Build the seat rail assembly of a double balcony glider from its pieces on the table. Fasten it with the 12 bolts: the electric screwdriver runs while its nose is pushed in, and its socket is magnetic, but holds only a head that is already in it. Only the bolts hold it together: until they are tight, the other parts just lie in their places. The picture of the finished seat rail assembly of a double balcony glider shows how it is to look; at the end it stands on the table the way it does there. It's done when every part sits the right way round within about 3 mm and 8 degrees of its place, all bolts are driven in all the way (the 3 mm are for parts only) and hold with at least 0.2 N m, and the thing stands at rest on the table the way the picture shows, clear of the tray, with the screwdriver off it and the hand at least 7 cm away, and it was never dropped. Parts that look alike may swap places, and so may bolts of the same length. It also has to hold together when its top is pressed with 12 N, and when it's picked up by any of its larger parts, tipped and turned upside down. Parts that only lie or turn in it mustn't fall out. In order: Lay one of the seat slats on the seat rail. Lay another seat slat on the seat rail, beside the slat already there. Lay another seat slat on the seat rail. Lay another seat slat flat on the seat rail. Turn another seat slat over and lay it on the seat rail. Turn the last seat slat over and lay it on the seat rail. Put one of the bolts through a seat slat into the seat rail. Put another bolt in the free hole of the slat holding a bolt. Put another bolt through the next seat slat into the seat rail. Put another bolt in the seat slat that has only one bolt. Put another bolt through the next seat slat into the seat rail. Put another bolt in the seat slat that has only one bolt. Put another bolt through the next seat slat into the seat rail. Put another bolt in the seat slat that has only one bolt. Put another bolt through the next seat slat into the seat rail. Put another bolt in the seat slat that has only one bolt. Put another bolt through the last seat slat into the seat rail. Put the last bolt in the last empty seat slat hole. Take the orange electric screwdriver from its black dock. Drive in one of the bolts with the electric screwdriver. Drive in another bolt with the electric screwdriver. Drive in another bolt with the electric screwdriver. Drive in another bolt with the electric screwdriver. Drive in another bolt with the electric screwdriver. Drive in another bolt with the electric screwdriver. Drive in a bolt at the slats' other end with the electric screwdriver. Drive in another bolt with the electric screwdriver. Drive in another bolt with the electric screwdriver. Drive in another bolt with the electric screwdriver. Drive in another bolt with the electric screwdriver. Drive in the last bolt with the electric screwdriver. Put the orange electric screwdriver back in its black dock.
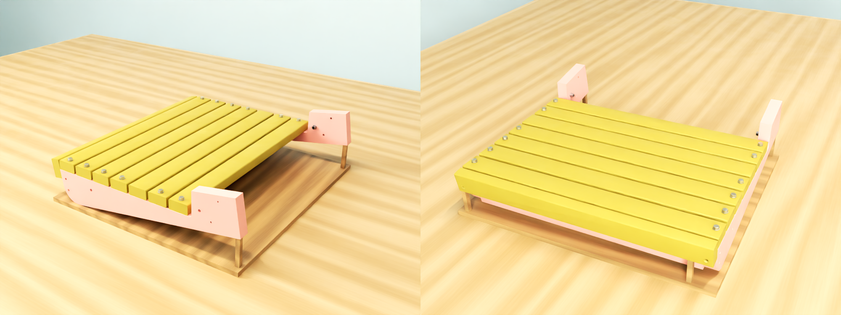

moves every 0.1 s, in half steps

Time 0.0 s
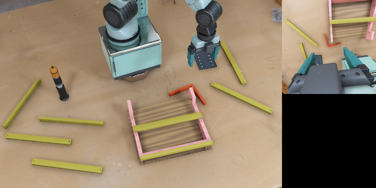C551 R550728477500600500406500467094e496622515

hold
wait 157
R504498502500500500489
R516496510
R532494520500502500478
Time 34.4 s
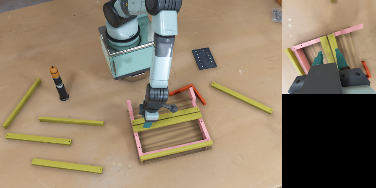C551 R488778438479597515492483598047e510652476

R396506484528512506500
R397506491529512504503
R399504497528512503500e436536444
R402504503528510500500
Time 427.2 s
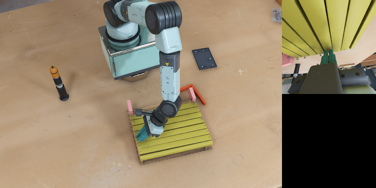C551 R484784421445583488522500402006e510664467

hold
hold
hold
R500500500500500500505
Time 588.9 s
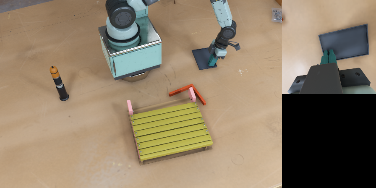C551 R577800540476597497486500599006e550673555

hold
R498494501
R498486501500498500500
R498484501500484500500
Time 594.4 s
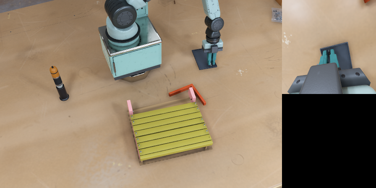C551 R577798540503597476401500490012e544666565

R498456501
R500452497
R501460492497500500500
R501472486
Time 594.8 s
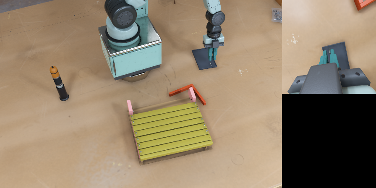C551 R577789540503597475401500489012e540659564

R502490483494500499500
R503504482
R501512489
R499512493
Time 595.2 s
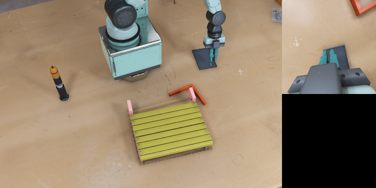C551 R577788536503596473401500490012e541659564

hold
hold
hold
hold
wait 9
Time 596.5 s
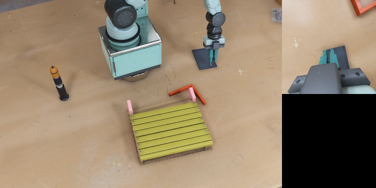C551 R577789536503596473401500489012e541660564

Re502498490
Re505494475
Re506492466
Re508494465
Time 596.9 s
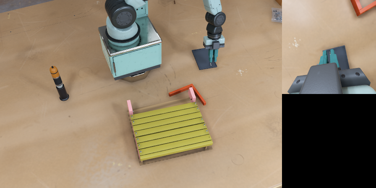C551 R577789536503596473401500489012e542659560

Re506494464
Re507496461
Re507496458
Re507498455
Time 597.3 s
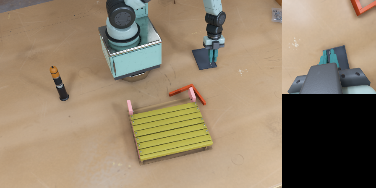C551 R577789536503596473401500490012e543658552

R500500500497500500500e507500461
R501502502492500499500
R500504503486502499500
R499508506477502498500
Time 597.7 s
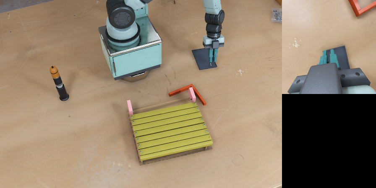C551 R577790536503594466400500490012e544659551

R498508504470502499500
R498508507467504498500
R499508508466504497500
R499504508466502497500
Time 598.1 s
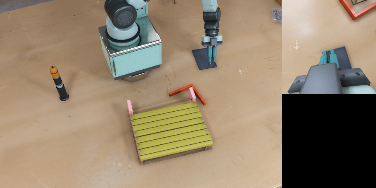C551 R577792538504583445400500493012e543666567

R500504510467502498500
R500504510467504498500
R499506508470504499500
R499510508477502498500
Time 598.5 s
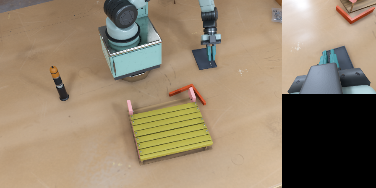C551 R577793540503569428400500495012e542676580

R499512506483500498500
R500516503492500499500
R501516502
R501510502500500500500
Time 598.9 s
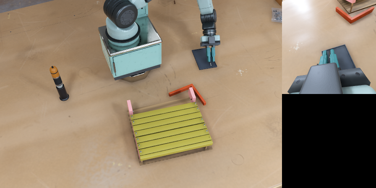C551 R577796541504565424400500495012e542683584

hold
hold
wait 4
R500502500
R502506499
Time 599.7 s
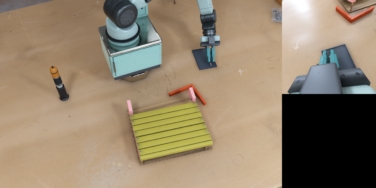C551 R577796541504565424400500495012e542683584

R502508499
R500508500
R500506500
R500506500
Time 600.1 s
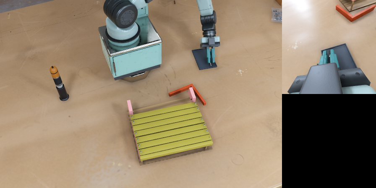C551 R577798541504565424400500495012e542685584

R500506500
hold
R500500500
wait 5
R500500500500500500497
hold
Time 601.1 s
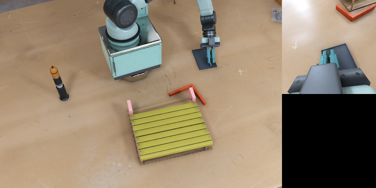C551 R577798541504565424400500495012e542685584

hold
hold
R500500500500500500497
hold
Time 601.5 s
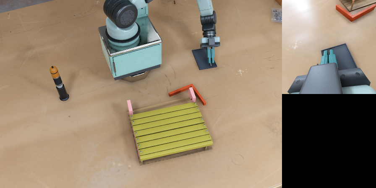C551 R577798541504565424400500495006e542685584

hold
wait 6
Re493504514
hold
hold
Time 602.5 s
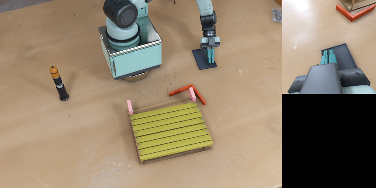C551 R577798541504565424400500495006e541686586

hold
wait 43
R500490500
R499474498
R504460489504502502500
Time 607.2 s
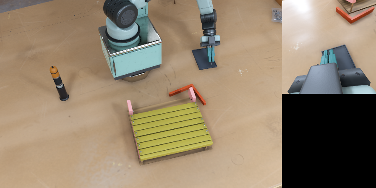C551 R577794540503565424400500495006e541683585

R511452478510506502500
R515456459517512502500
R519466441524516504500
R520472424528520503500
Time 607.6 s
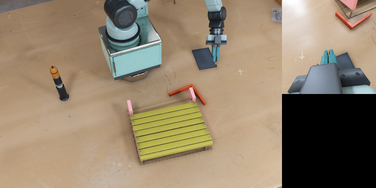C551 R581786530495575434400498505006e544672573

R521474415533522502500
R516476409534522500500
R512480405534522498500
R504484401533522496500
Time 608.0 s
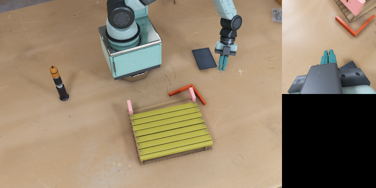C551 R584781511487589456402495520006e547662545

R500486402532520495500
R497490399533520493500e477482356
R494494404532520492500
R488496406531520490500
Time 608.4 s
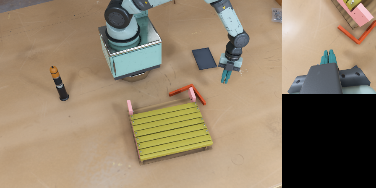C551 R583779490487597480406494533006e543658516

R485498403530520489500
R482498406528520487500
R478498404528520487500
R479496411527520486500
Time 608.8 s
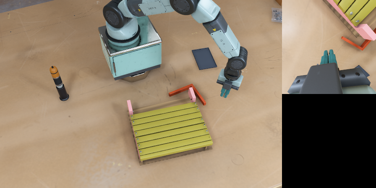C551 R579779470494600502411494545006e532660491

R476496411526520484500
R470496410526518484500e423528400
R462496407526518481500
R461498408523518481500
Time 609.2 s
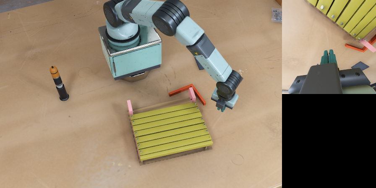C551 R573778450509597521417495556006e517666470

R458500408522520479500
R455504410522518479500
R450504414519518479500
R448504421518518480500
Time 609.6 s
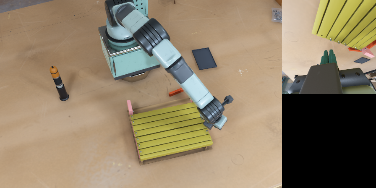C551 R563778431526591533425498566006e500675456

R450502427516516482500
R459502441513512484500
R467502454510510487500
R475504469507508489500
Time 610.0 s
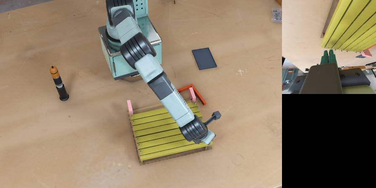C551 R555778420539584538431499573006e488684450

R482504481504506492500
R490504488
hold
hold
hold
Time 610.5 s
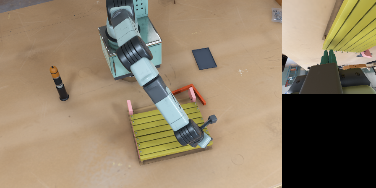C551 R553779417542583538433500574006e485686448

hold
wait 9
R503502503
R510506512
R517510517
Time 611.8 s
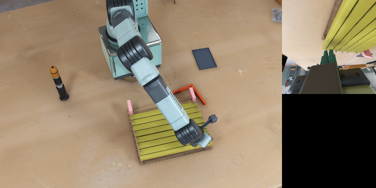C551 R554780419542583538433500574006e485686448

R514512514
R508512509
R504508505
hold
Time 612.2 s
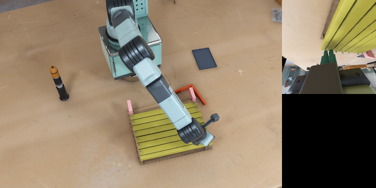C551 R556782421542583538433500574006e487687449

hold
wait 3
R500502500
R500504500
R500504500
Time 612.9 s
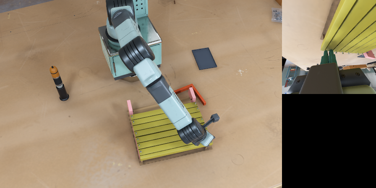C551 R556782421542583538433500574006e487687449

R500504500
R500504500
R500504500
R500504500
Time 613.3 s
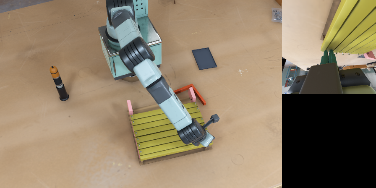C551 R556783421542583538433500574006e487688448

R500504500
hold
hold
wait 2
Re524490507
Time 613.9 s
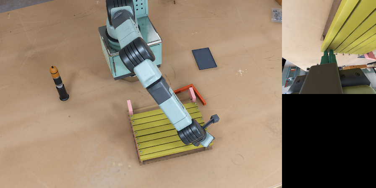C551 R556784421542582538433500574006e487688448

hold
R500500497
R499500496
hold
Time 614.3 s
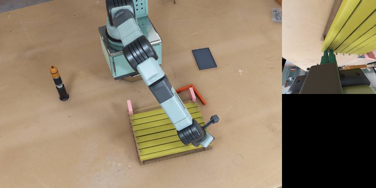C551 R556783420542582538433500574006e490687449

R500500500500500500505
hold
hold
hold
